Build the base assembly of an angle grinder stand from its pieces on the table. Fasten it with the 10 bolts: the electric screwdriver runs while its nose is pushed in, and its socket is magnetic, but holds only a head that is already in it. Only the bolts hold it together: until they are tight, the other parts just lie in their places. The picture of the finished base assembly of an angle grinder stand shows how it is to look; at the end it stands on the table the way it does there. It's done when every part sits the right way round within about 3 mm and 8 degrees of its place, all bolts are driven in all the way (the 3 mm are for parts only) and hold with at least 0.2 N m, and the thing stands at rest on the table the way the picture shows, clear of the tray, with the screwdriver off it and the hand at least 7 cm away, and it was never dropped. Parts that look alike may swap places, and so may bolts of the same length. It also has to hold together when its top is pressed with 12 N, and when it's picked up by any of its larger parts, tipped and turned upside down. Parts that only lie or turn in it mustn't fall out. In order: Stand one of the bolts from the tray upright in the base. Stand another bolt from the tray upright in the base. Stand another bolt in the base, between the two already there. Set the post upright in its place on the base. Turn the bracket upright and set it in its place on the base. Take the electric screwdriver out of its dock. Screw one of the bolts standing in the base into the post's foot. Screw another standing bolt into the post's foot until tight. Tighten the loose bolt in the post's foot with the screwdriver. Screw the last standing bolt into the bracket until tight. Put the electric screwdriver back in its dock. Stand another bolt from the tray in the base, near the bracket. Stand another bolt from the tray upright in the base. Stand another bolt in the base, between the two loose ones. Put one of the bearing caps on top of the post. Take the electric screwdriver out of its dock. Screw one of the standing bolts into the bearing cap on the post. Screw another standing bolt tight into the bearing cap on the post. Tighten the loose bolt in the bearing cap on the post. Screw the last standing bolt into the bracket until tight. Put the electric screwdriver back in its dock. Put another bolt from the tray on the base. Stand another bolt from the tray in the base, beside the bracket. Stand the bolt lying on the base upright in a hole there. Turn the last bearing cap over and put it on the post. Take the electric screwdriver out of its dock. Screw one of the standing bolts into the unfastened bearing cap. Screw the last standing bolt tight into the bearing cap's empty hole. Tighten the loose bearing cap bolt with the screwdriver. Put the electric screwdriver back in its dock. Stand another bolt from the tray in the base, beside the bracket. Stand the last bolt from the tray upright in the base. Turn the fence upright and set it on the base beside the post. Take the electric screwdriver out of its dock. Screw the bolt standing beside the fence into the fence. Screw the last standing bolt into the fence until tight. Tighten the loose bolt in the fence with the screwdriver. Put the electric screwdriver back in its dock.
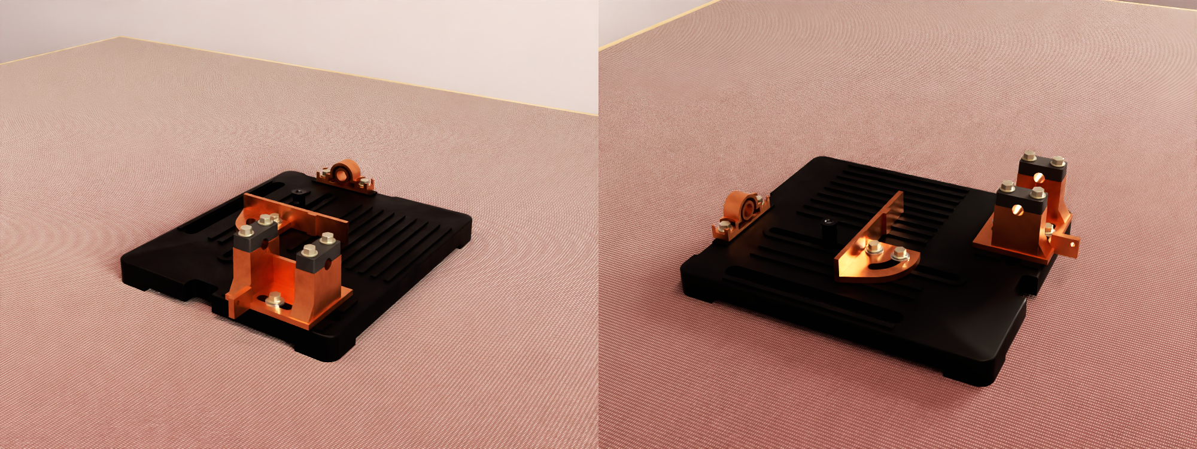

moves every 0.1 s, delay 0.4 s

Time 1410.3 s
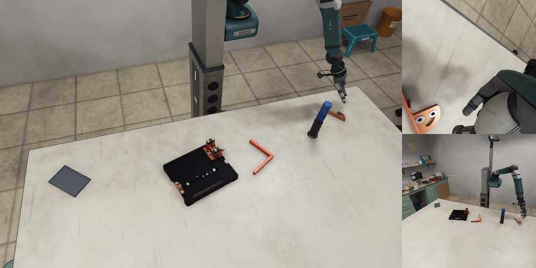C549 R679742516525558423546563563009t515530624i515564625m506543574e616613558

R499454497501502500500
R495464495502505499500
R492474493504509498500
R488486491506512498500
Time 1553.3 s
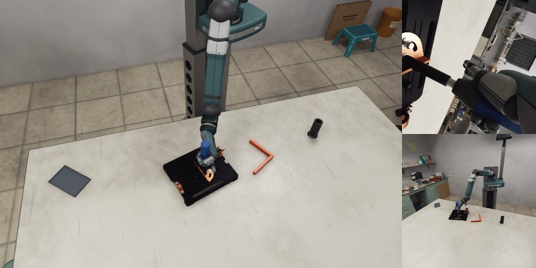C549 R494725406430539440565501424000t565596579i521533581m505529569e518623500

hold
hold
hold
hold
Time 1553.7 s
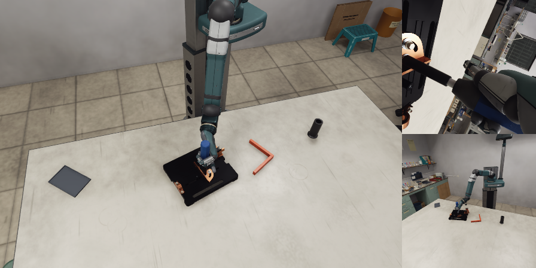C549 R494725406430539440565501424000t564596579i521533581m505529568e518623500

hold
hold
hold
hold
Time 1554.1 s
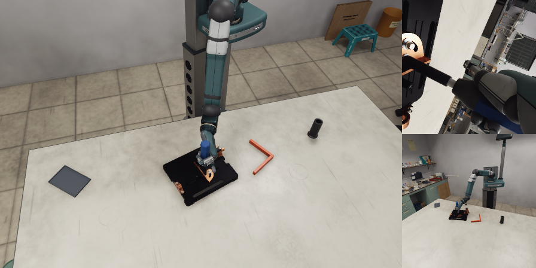C549 R494725406430539440565501424000t564596579i521533581m505529568e518623500

hold
hold
hold
hold
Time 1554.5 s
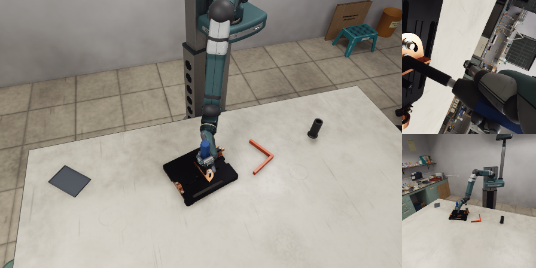C549 R494725406430539440565501424000t564596579i521533581m505529568e518623500

hold
hold
hold
hold
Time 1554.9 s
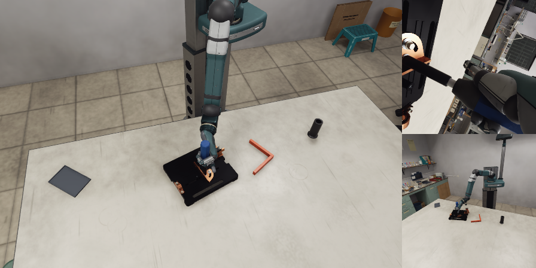C549 R494725406430539440565501424000t564596579i521533581m505529568e518623500

hold
hold
hold
hold
